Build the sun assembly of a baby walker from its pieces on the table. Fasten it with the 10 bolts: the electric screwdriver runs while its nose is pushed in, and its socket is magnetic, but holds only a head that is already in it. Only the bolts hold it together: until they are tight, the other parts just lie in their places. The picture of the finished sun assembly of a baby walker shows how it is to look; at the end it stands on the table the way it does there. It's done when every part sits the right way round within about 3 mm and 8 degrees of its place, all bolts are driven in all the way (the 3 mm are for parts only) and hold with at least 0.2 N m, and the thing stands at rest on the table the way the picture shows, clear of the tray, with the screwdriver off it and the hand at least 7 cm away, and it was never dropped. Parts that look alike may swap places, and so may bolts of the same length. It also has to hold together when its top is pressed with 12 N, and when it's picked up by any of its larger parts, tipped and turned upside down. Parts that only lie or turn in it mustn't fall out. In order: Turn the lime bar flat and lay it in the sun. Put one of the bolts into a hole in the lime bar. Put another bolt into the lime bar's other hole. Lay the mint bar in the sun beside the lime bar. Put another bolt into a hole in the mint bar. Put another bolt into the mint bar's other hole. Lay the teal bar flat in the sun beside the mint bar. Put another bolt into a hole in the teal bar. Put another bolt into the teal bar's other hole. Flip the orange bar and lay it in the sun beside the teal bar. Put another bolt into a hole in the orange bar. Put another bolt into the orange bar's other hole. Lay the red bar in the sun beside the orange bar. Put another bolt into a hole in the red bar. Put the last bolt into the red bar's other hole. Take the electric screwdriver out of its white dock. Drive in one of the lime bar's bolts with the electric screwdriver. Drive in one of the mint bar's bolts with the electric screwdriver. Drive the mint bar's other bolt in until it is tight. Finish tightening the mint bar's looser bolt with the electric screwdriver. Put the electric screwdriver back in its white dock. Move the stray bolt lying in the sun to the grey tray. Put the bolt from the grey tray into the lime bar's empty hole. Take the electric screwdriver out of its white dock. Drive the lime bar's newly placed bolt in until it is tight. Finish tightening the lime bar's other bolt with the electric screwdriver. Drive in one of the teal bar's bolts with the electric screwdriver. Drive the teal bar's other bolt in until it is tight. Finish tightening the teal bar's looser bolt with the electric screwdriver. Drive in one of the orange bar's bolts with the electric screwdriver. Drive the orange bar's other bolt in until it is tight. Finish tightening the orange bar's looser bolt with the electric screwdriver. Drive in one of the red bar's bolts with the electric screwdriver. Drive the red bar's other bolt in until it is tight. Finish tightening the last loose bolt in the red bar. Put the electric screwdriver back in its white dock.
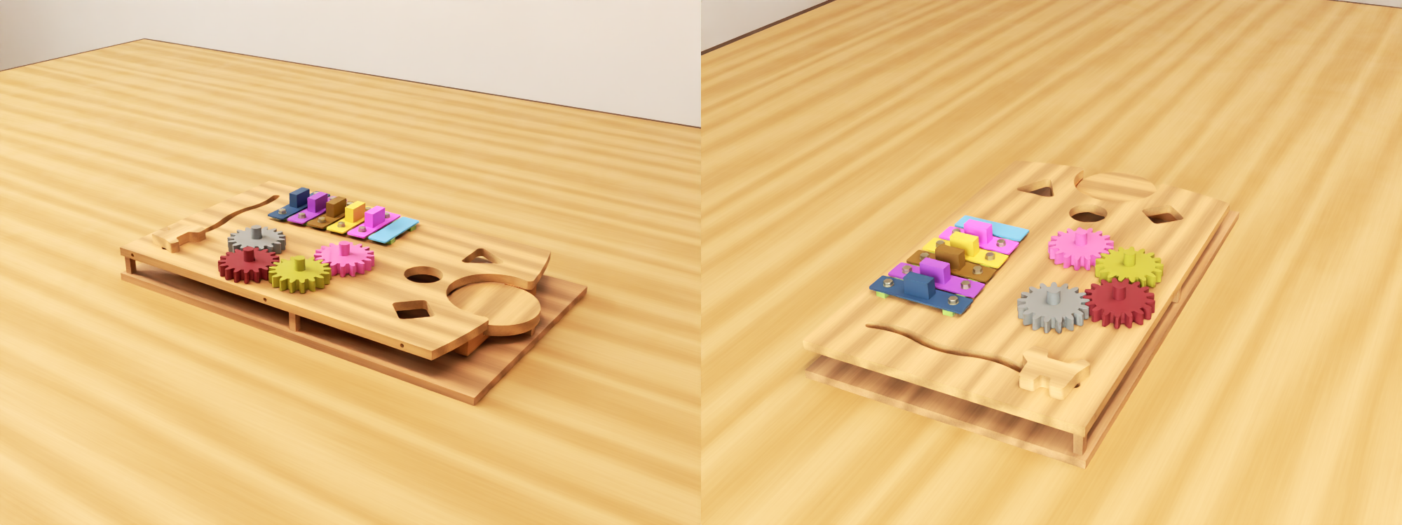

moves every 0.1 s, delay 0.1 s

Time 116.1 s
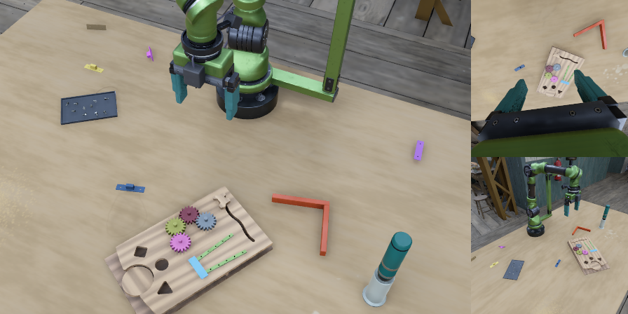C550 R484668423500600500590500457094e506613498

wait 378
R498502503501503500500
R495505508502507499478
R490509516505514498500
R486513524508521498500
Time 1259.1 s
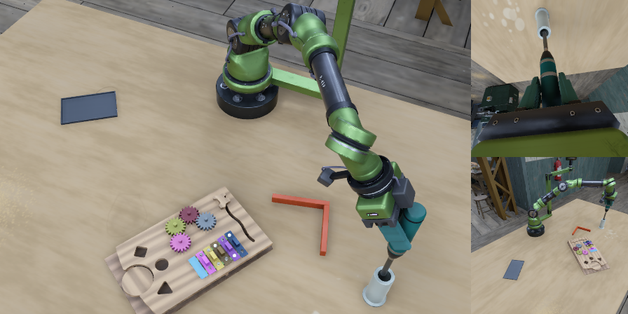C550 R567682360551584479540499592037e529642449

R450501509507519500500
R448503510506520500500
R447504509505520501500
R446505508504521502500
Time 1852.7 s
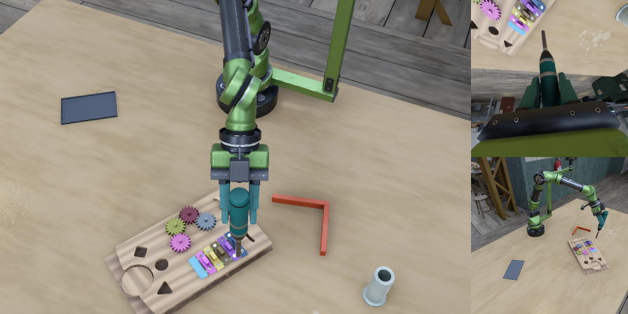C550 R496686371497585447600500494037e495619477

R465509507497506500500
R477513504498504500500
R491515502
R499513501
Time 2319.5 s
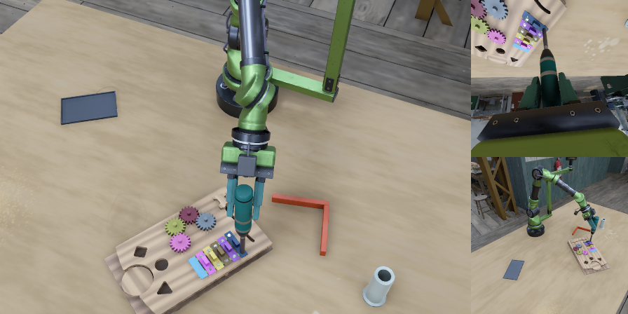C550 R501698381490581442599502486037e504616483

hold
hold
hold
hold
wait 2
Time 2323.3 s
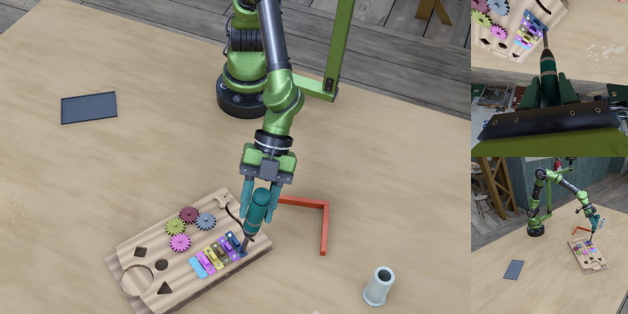C550 R507699380476580444597519486037e509617480

R514505498502500511500
R514506497502500511500
R511506498502500508500
R506504499501500504500
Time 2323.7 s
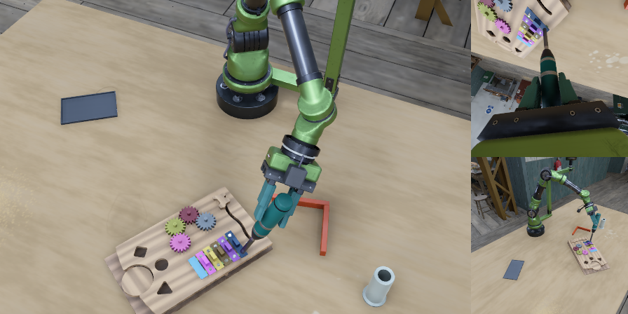C550 R513700378462576447592537487037e515620474

R503503500
R501501500500500500500
R501500500
hold
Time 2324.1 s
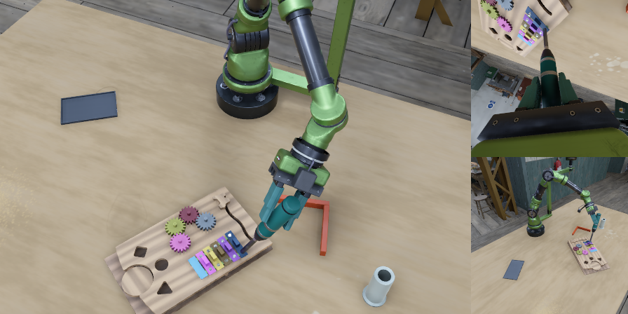C550 R515701378458574448590542487037e517621472

R500498500
R500497500
R501495500
R501492500
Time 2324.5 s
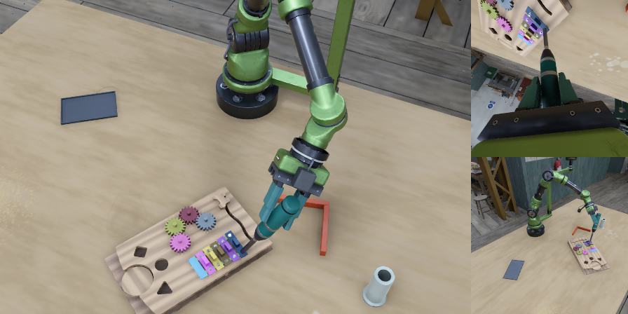C550 R515701378458574448590541487037e516620473

R498490501500500499500
R494488502499500497500
R490489504499500494500
R487491507499500492500
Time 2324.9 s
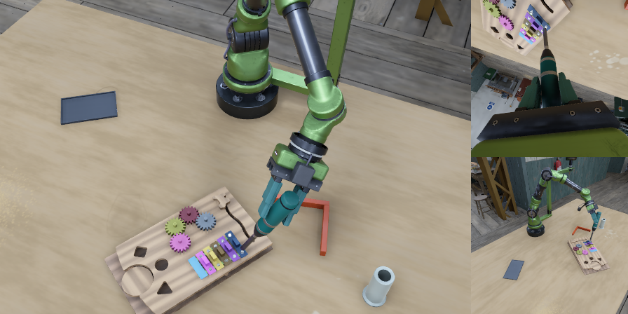C550 R514698379460575448591540487037e515619475

R483494510498500491500
R480495512498500490500
R477496514499500489500
R476497516498500489500
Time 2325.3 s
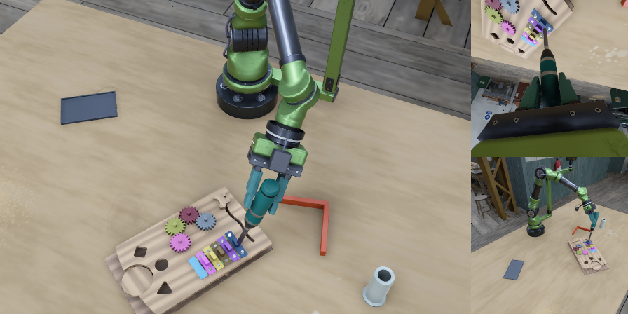C550 R507694383472579445596525486037e510616483

R477498517498501490500
R478499516499501491500
R481500514499500492500
R484501512499500493500
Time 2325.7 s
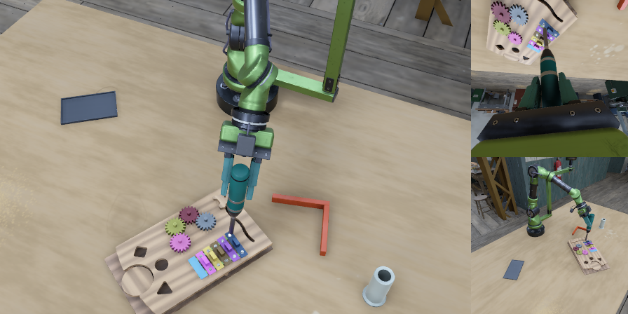C550 R497694390484581443599509485037e507613493

R490501508499500496500
R496499503
R499499501
hold
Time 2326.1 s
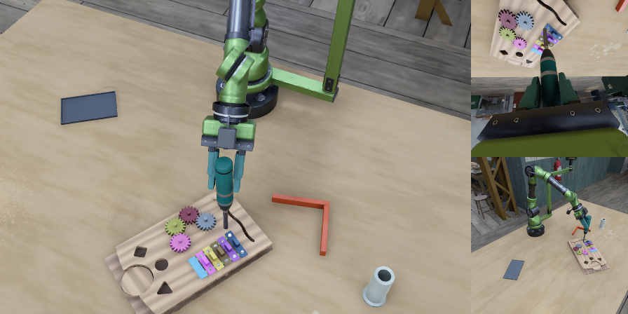C550 R492694394490581442599502486037e506613496

R500500500500500499500
hold
R500499500
hold
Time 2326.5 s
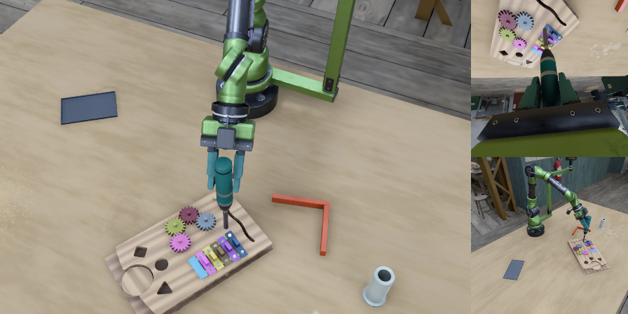C550 R492694394490581442599502486037e506613496

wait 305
R500499500500502500500
R501500499500504500500
R502501498500508500500
R502500497500512500500
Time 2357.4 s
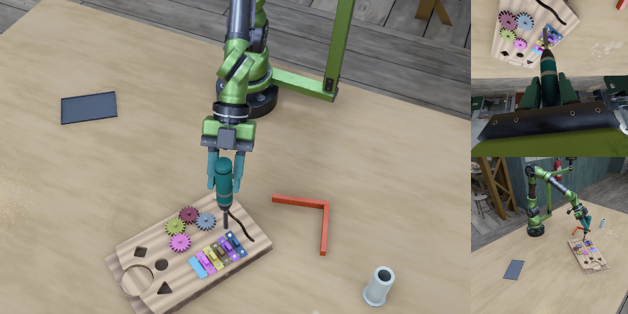C550 R492694393489581443598502483037e506613496

R502499495500514500500
R503500494500516500500
R503501495499515500500
R502501496499513500500
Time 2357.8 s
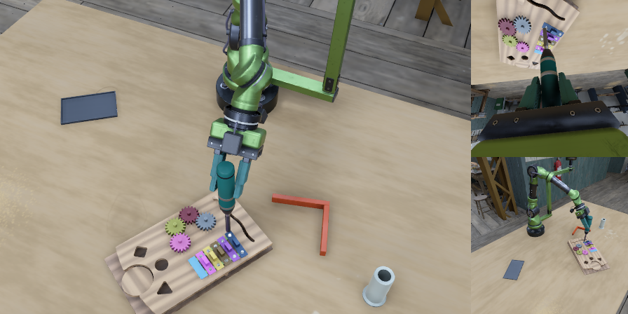C550 R493695392477582447593502462037e507614492

R501502498499510500500
R500502500499506500500
R499502501500504500500
R500501501
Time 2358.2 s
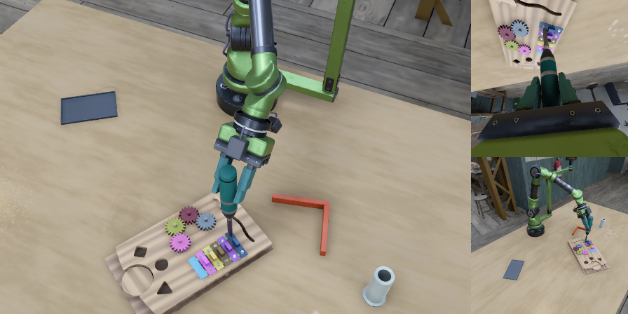C550 R493696390469581450586501449037e508614488

R500501500500501500500
R500501500
R500501500
hold
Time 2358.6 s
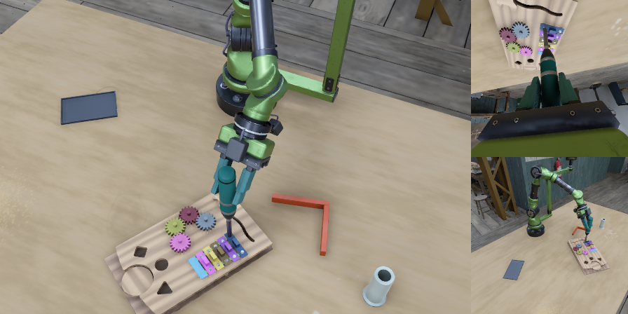C550 R493697391468581451585501447037e508615488

R501501499501494500500
R502501496503486501500
R503501495504482501500
R504502495504482501500
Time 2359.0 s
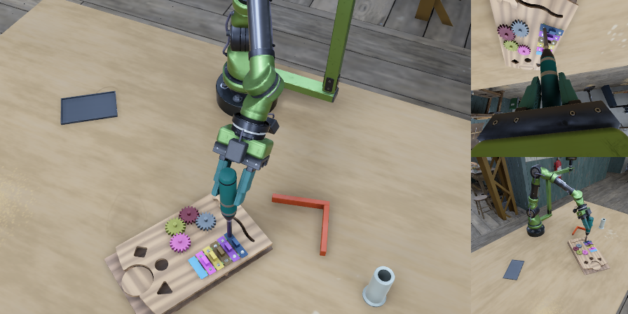C550 R494697390472582450590503456037e507614488

R504502495504482501500
R503502495505482500500
R502502495505483500500
R502502496505482500500
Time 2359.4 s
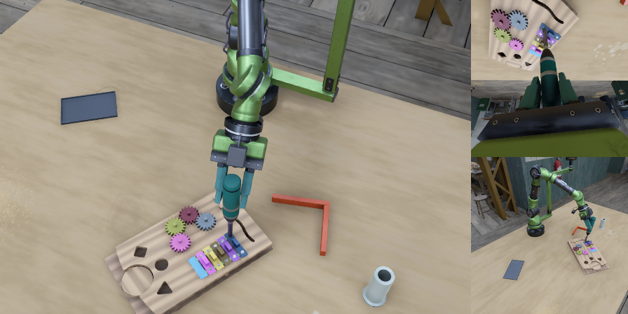C550 R495697387486585449598506483037e505615487

R502502498504482500500
R500501499502482499500
R500500500501482498500
R500500501501482498500
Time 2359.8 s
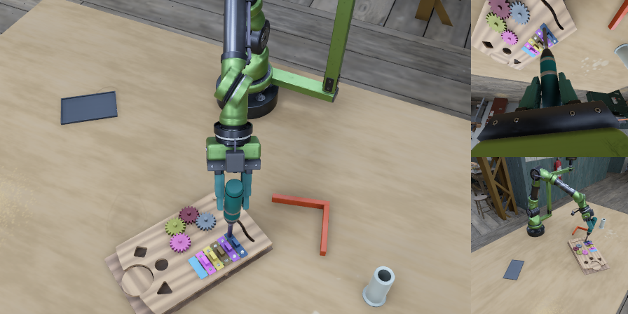C550 R496698386501587452599505510037e500616485

R501500501501482499500
R501500501501482499500
R501500500501482499500
R500500500501482498500
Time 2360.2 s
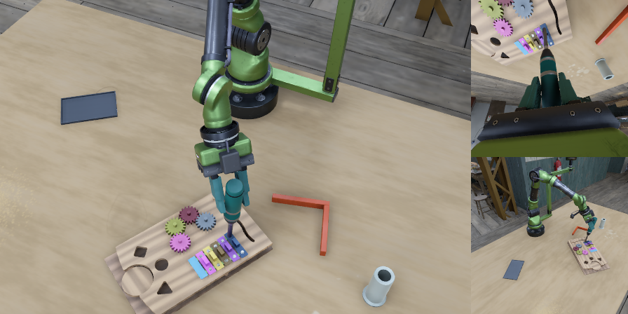C550 R497698386516588455593502537037e495617483

R500500500500488499500
hold
R499500502498499500500
R497500505496500499500
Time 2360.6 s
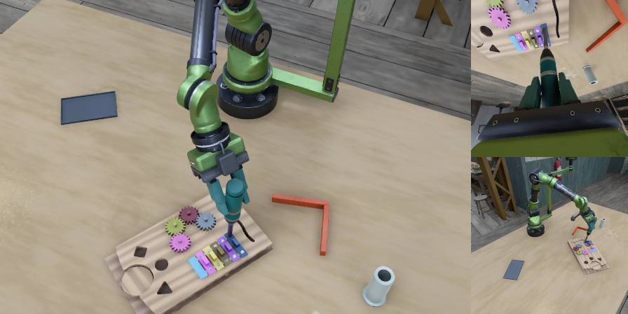C550 R497698386526588459585499553037e491618481

R497500506495504499500
R496499506495509500500
R496499506496511500500
R496499505496511499500
